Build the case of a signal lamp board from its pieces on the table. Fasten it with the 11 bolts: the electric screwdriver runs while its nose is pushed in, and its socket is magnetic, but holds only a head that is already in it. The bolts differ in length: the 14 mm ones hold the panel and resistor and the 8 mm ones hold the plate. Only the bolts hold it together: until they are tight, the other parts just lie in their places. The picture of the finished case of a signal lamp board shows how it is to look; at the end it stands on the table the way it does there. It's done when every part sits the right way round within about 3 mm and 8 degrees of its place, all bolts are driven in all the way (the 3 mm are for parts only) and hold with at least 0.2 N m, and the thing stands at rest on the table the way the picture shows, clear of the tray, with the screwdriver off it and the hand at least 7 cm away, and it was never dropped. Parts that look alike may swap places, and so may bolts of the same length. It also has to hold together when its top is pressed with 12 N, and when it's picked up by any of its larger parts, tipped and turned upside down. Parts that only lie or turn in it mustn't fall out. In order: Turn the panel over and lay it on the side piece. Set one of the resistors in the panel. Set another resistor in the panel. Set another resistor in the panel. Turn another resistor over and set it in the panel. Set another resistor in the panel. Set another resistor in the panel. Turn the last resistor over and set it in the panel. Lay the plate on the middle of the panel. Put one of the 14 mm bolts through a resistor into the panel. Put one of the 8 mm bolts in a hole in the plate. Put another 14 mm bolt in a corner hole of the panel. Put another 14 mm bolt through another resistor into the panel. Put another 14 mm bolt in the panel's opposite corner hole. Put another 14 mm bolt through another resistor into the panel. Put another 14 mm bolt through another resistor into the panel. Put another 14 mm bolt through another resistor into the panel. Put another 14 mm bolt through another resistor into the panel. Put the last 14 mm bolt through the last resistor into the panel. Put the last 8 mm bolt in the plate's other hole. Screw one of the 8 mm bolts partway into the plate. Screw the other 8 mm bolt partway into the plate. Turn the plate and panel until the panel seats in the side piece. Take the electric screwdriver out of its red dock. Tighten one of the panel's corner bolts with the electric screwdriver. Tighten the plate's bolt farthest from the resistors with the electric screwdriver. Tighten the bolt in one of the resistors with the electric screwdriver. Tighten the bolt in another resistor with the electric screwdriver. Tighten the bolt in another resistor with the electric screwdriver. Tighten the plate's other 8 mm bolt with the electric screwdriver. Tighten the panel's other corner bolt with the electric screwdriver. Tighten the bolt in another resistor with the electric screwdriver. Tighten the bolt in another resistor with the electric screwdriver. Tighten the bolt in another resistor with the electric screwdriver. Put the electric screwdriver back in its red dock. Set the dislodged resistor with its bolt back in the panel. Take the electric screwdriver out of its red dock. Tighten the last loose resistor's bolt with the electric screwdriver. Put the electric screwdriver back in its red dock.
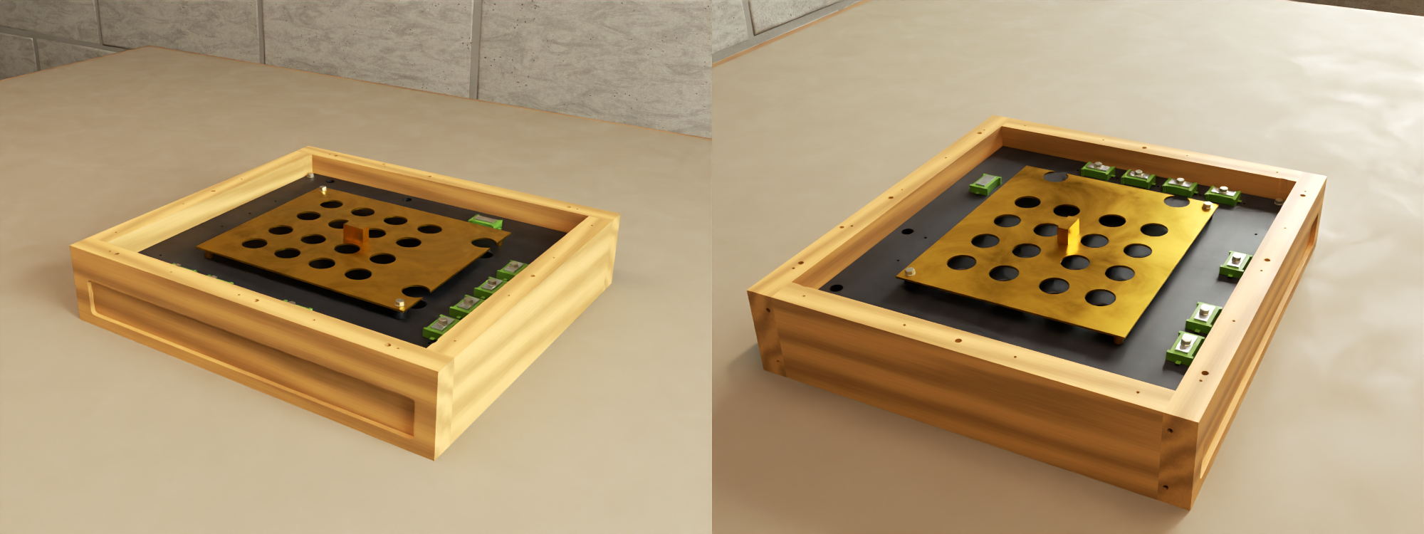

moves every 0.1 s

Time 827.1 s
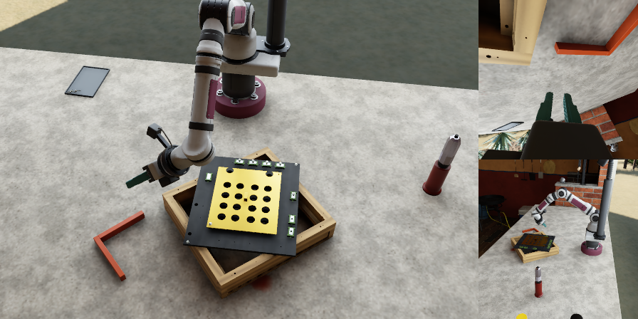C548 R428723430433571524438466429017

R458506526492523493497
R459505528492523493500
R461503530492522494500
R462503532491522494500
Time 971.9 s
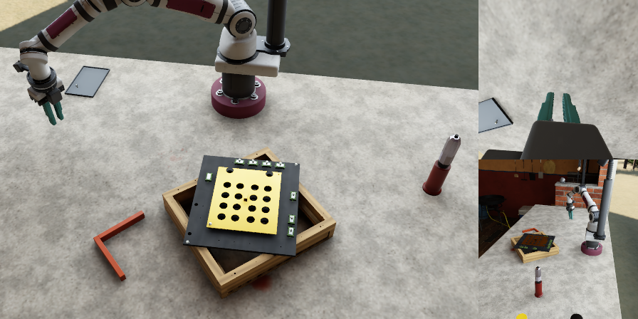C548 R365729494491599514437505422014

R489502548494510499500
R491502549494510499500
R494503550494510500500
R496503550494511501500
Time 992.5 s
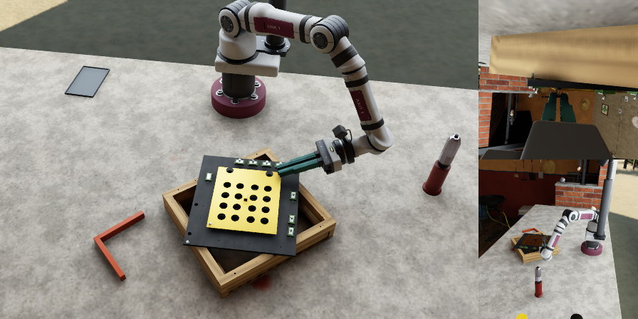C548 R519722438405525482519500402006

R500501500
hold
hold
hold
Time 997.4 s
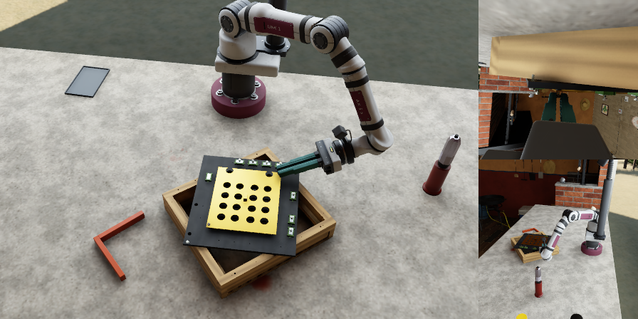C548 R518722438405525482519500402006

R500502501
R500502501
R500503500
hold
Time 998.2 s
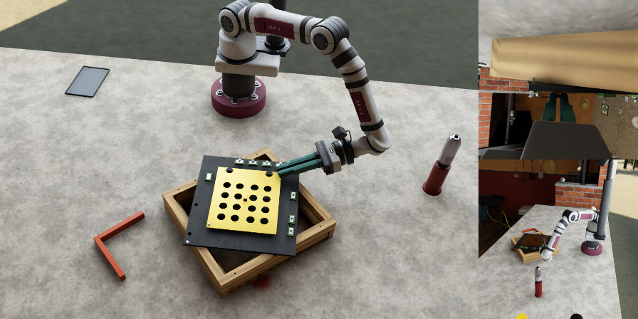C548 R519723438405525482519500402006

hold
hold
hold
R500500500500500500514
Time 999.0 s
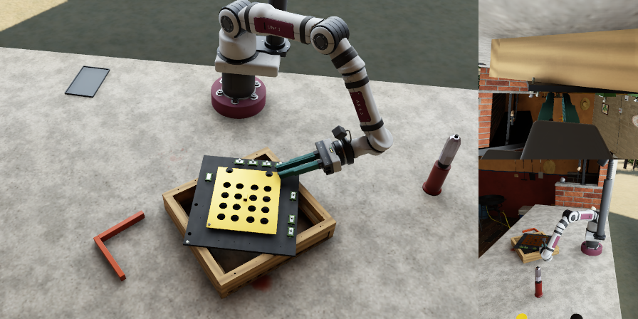C548 R519723438405525481519499402013

R500496500
R500493500
R500492500
R500492500
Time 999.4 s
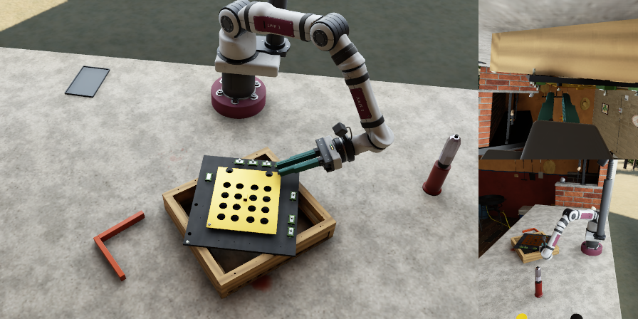C548 R518720438405525481519499402013

R500495500
R500498500
hold
hold
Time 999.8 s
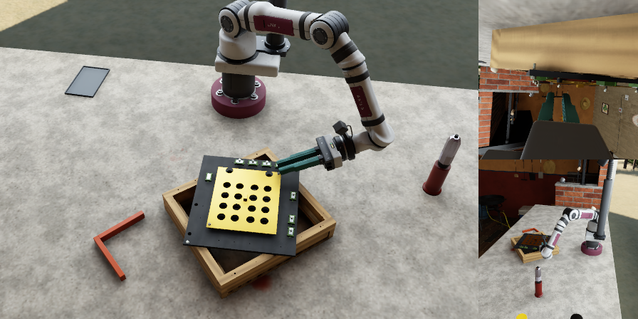C548 R519719438405525481519499402013

hold
hold
hold
hold
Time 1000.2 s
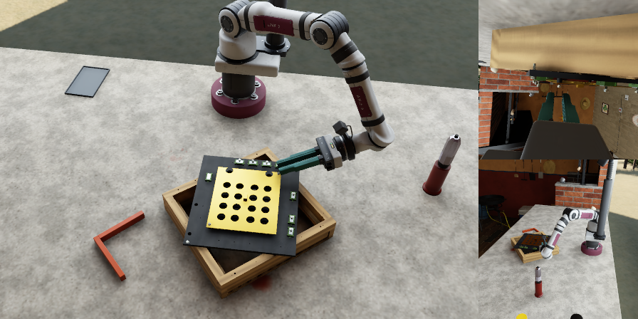C548 R519719438405525481519499402013

hold
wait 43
R500498500
R499491500
R499485500503500498500
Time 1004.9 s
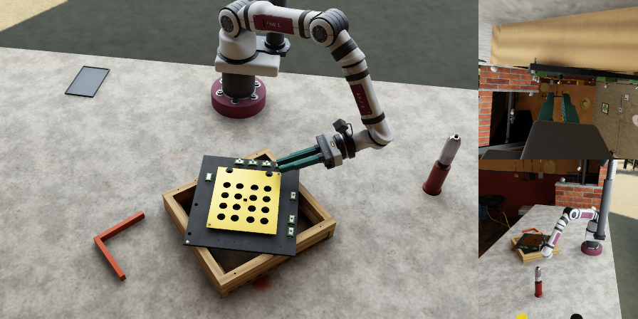C548 R518717438405525481519500402013

R499485500509500494500
R499489501516500489500
R498496501521499484500
R499502501524498479500
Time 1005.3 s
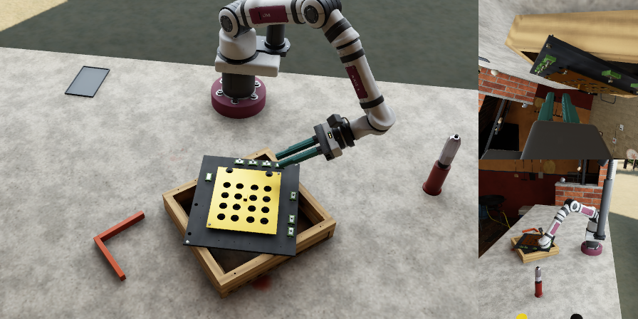C548 R518713438412546489522521405013

R500505501523497476500
R500505502520496475500
R500505501517496474500
R501505501514495473500
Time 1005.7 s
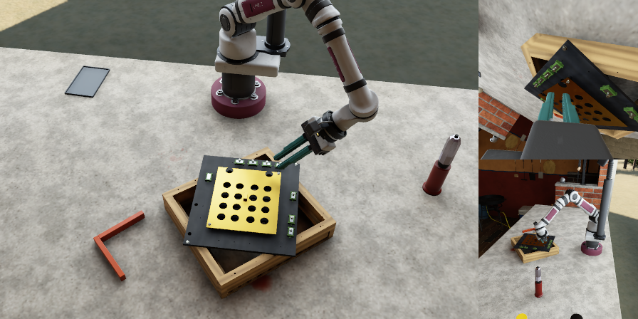C548 R518716439436577503539536415013

R501504501511495473500
R502503500508495473500
R502502499505495474500
R502502499502495476500
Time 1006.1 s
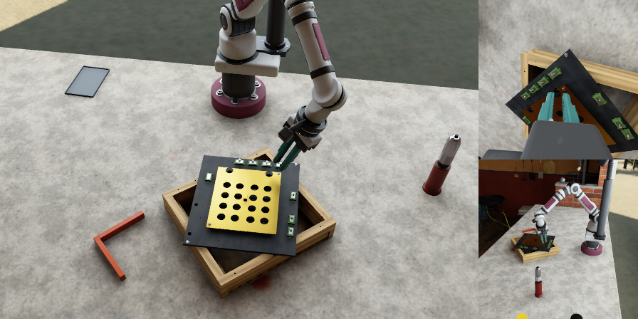C548 R519717439465593508556527422013

R501501499499495477500
R501501499497496479500
R501503499496497483500
R501507499496498488500
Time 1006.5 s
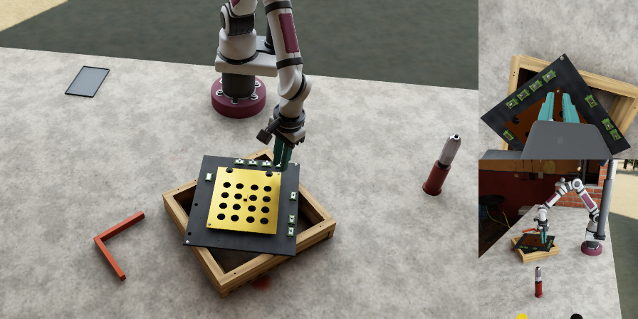C548 R519718438494600503566506425013

R500509500497499493500
R500510500
R500506500
hold
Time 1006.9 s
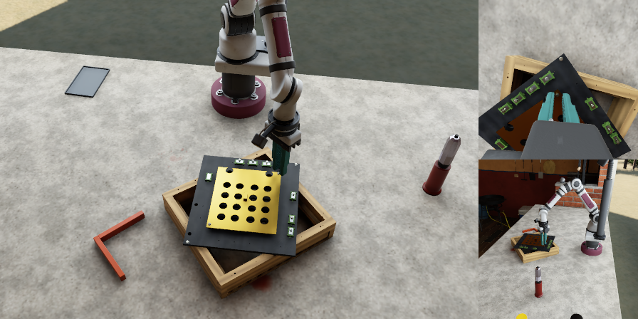C548 R519721438501600501567500426013

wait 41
R500501500
R500502500
R499503500
R499505501
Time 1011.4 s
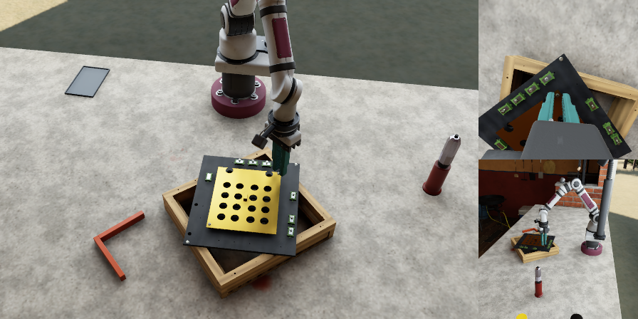C548 R519722438501600501567500426013

R499505501
R500504500
R500503500
R500503500
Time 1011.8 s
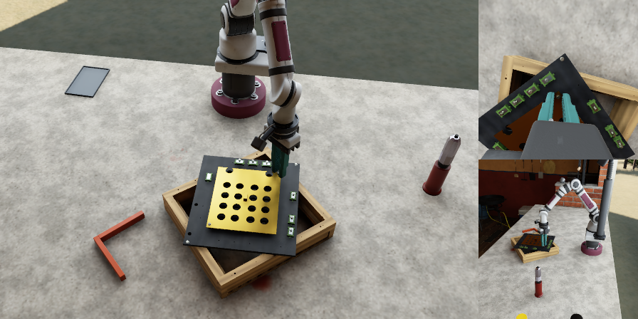C548 R519724438501600501567500426013

hold
R500501500
R500500500500500500494
hold
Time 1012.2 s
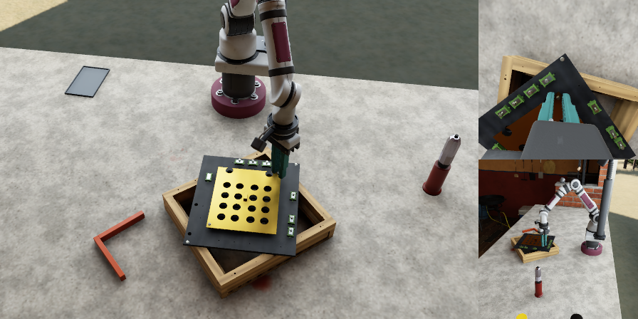C548 R519724438501600501567500426013

hold
hold
hold
R500500500500500500497
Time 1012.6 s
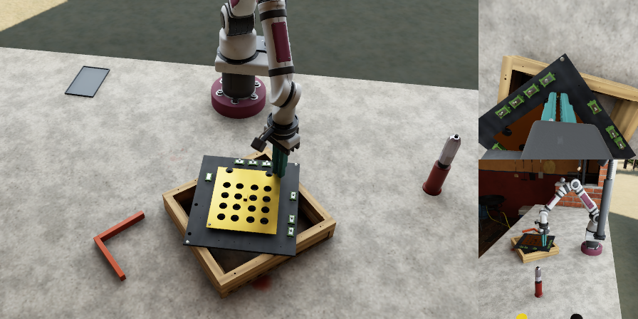C548 R519724438501600501567500426006

hold
hold
R500500500500502500507
R500501500500518500500
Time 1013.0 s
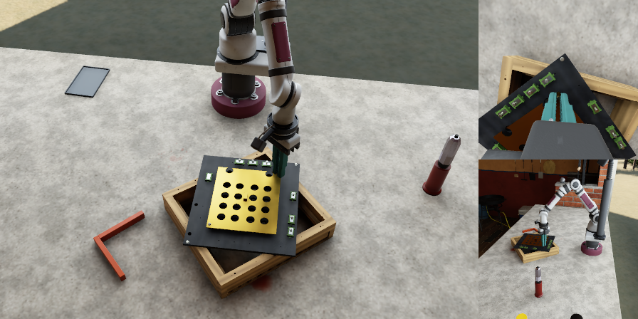C548 R519724438501600501566500425006

R500501500500538500500
R500501501501550500500
R500501501501553500500
R500501501501554500500
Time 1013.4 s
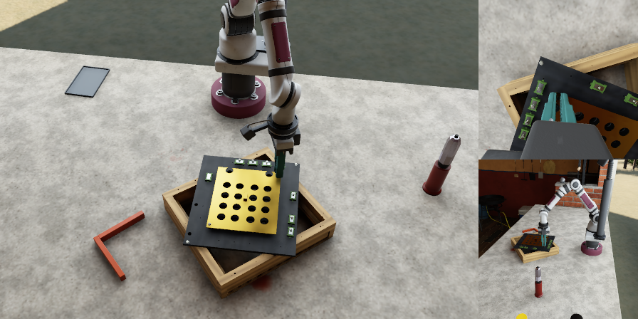C548 R519724438501600501516501401006

R500501501500554500500
R500501501500554500500
R500501501501553500500
R500501501501553499500
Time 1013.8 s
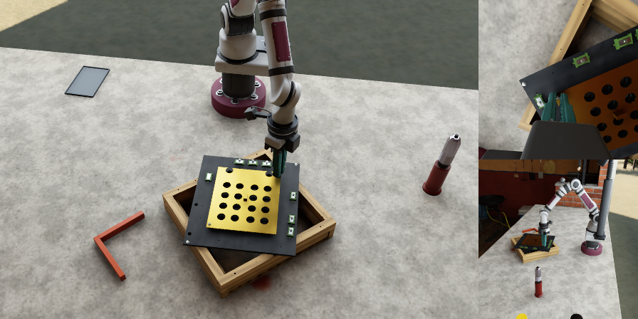C548 R519724438501600500441501419006

R500501501501553499500
R500501500501553500500
R501501500501553500500
R501501500500554500500
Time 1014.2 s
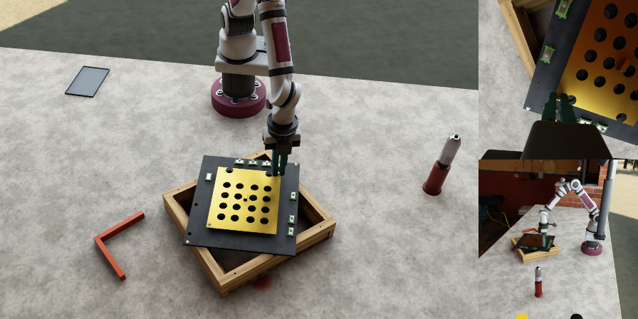C548 R519724438501600501400501495006

R500501500500554499500
R500501500500553499500
R500501500500553500500
R500501500500553500500
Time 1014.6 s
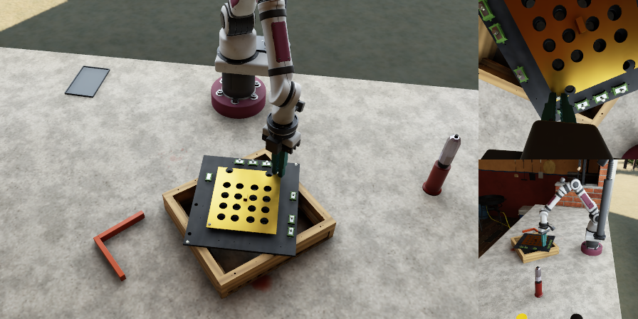C548 R519724438501600500420501560006

R500501499500553500500
R500501500500553500500
R500501500500553500500
R500501500499553500500
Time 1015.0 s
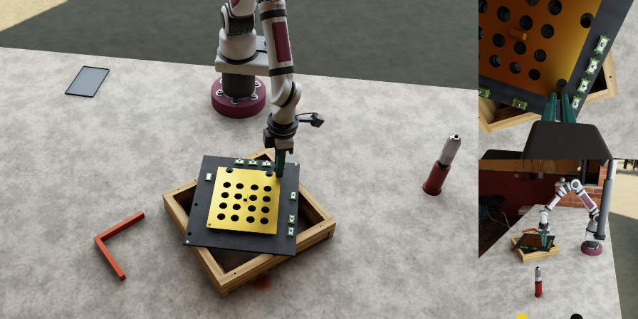C548 R519724438501600500495500600006

R500502500500554500500
R500501500500554500500
R500501500500553500500
R500501500500553500500
